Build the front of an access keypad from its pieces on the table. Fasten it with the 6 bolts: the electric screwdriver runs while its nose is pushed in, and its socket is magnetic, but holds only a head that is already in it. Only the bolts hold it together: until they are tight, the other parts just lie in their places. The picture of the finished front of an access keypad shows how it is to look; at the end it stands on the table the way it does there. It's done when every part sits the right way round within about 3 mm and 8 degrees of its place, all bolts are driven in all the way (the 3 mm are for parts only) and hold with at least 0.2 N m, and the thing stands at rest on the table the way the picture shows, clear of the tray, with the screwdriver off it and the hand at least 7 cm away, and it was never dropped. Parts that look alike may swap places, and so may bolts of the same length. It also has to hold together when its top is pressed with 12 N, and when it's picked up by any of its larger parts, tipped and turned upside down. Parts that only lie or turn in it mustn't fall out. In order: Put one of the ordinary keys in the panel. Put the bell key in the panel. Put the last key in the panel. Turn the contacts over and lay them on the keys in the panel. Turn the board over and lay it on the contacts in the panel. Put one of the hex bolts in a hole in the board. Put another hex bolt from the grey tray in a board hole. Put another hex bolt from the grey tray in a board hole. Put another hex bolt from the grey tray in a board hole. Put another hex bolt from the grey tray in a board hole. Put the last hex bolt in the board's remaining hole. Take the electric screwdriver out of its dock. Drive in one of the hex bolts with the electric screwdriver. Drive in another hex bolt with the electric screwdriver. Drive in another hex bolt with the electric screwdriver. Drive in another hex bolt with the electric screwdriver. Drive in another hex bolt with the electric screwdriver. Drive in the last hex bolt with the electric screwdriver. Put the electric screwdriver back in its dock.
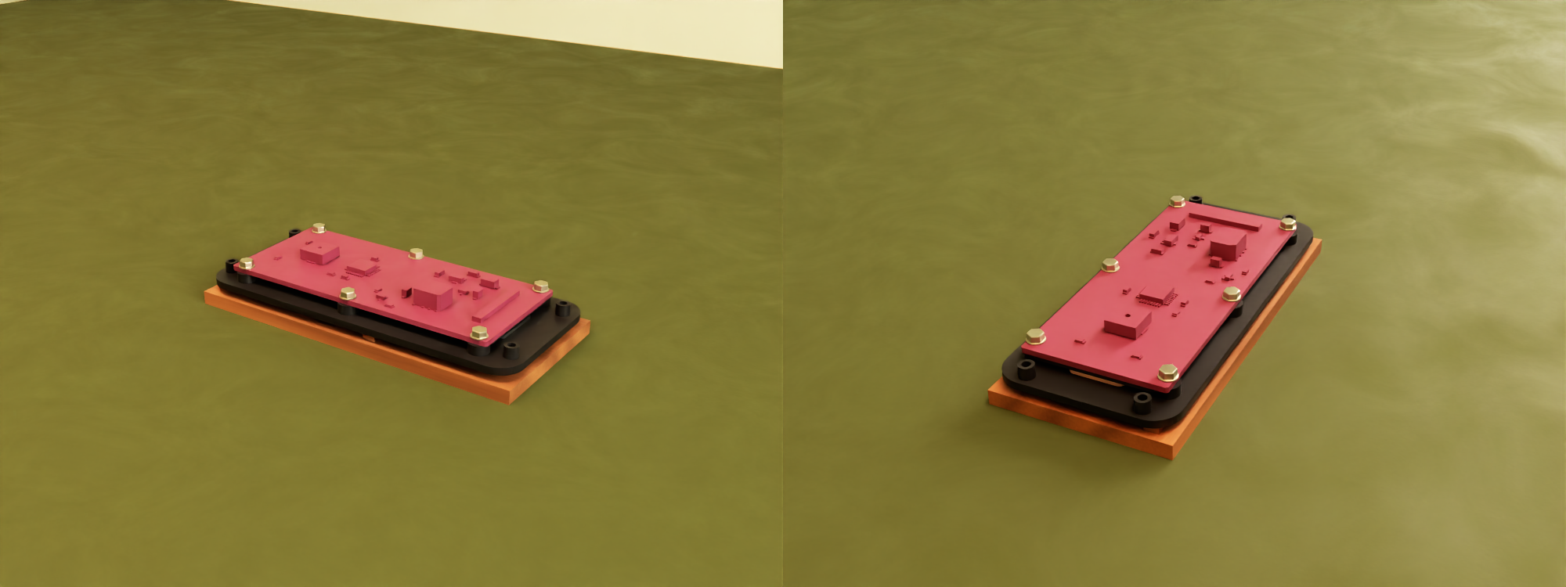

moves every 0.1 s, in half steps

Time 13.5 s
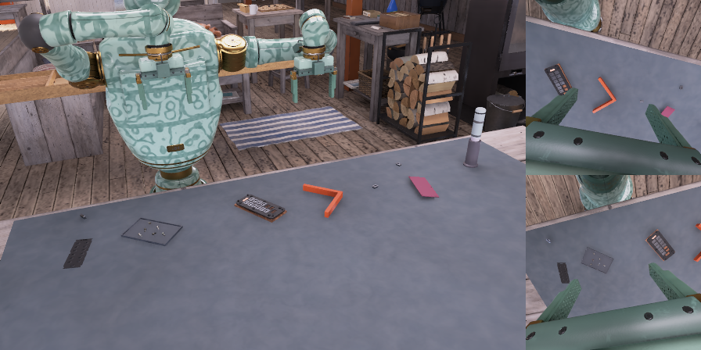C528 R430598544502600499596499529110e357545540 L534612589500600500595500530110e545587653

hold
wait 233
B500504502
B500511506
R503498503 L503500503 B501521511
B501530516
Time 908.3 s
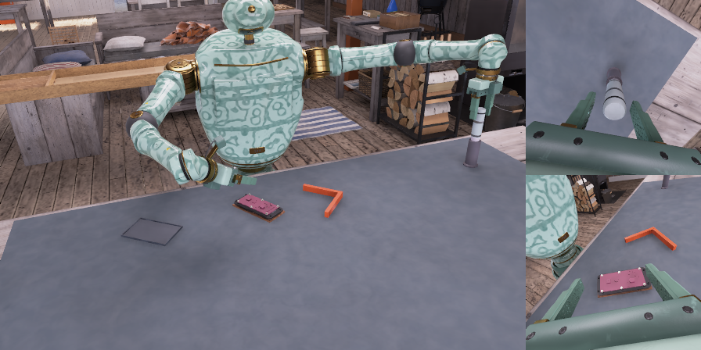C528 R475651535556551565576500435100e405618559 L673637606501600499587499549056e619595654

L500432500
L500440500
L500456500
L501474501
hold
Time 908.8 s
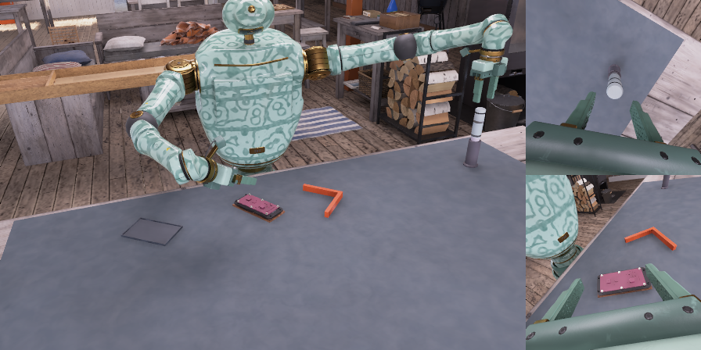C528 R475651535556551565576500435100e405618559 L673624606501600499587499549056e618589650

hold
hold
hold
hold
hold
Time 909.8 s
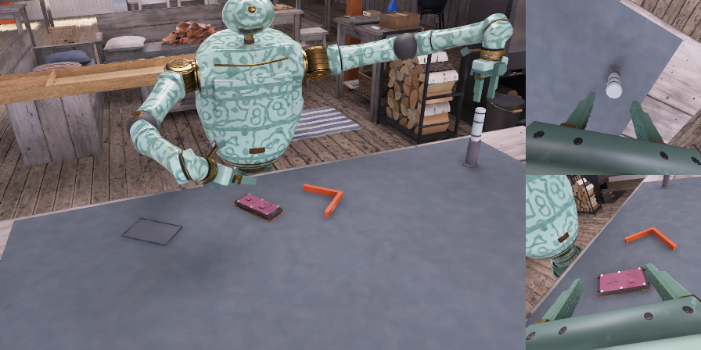C528 R475651535556551565576500435100e405618559 L673624606501600500587499549056e618589649

done
